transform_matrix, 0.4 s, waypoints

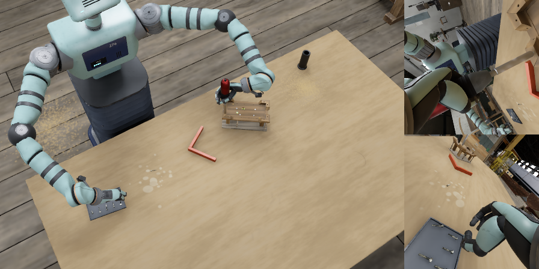R 600 -223 61, -7 10 -99, 35 93 7, 5, tips 15 27 90, 15 52 92, 5 37 62. L 495 308 208, 23 -86 -46, 96 26 -1, 0, tips 12 -34 101, 17 -40 103, 3 -36 101. Base. Camera 1260 -231 1492, -44 27 -86, 51 86 0
right matrix: -0.932 0.355 -0.069 0.600 0.347 0.932 0.104 -0.223 0.101 0.073 -0.992 0.061; gripper: 0.005; thumb: 0.015 0.027 0.090; index: 0.015 0.052 0.092; middle: 0.005 0.037 0.062
left matrix: -0.128 0.965 0.230 0.495 0.444 0.263 -0.856 0.308 -0.887 -0.007 -0.462 0.208; gripper: 0.000; thumb: 0.012 -0.034 0.101; index: 0.017 -0.040 0.103; middle: 0.003 -0.036 0.101
base: 0.000 0.000 0.000

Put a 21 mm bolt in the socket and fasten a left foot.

right matrix: -0.977 0.213 0.000 0.605 0.213 0.977 -0.003 -0.246 0.000 -0.003 -1.000 0.031; thumb: 0.015 0.026 0.091; index: 0.015 0.053 0.092; middle: 0.005 0.037 0.061
left matrix: -0.128 0.965 0.230 0.495 0.442 0.263 -0.858 0.309 -0.888 -0.008 -0.460 0.205; thumb: 0.016 -0.058 0.090; index: 0.016 -0.023 0.093; middle: 0.004 -0.034 0.099
